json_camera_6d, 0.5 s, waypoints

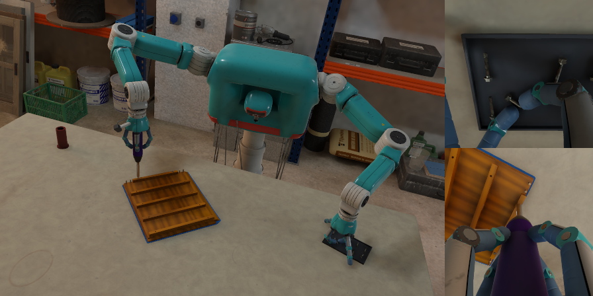R -308 -8 1343, -11 84 53, -14 -54 83, 29, tips 0 -20 123, 21 0 122, 0 22 122, -21 0 122. L 397 330 1285, -11 84 53, 98 0 20, 6, tips 0 10 111, 96 0 109, 0 -10 111, -97 0 108. Base. Camera 915, 12 -84 -53
{"right": {"position": [-0.308, -0.008, 1.343], "rotation": [-0.984, -0.017, -0.175, -0.139, -0.537, 0.832], "gripper": 0.029, "thumb": [0.000, -0.020, 0.123], "index": [0.021, 0.000, 0.122], "middle": [0.000, 0.022, 0.122], "ring": [-0.021, 0.000, 0.122]}, "left": {"position": [0.397, 0.330, 1.285], "rotation": [-0.165, -0.545, 0.822, 0.980, 0.003, 0.199], "gripper": 0.006, "thumb": [0.000, 0.010, 0.111], "index": [0.096, 0.000, 0.109], "middle": [0.000, -0.010, 0.111], "ring": [-0.097, 0.000, 0.108]}, "base": [0.000, 0.000, 0.000]}

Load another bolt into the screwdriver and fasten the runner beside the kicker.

{"right": {"position": [-0.308, 0.000, 1.348], "rotation": [-0.984, -0.018, -0.175, -0.138, -0.537, 0.832], "gripper": 0.014, "thumb": [0.001, 0.004, 0.108], "index": [-0.014, -0.006, 0.097], "middle": [0.005, -0.007, 0.104], "ring": [0.009, -0.006, 0.103]}, "left": {"position": [0.397, 0.333, 1.286], "rotation": [-0.165, -0.546, 0.821, 0.980, 0.002, 0.198], "gripper": 0.000, "thumb": [0.000, 0.004, 0.109], "index": [0.095, 0.000, 0.110], "middle": [0.000, -0.002, 0.108], "ring": [-0.094, 0.000, 0.111]}, "base": [0.000, 0.000, 0.000]}
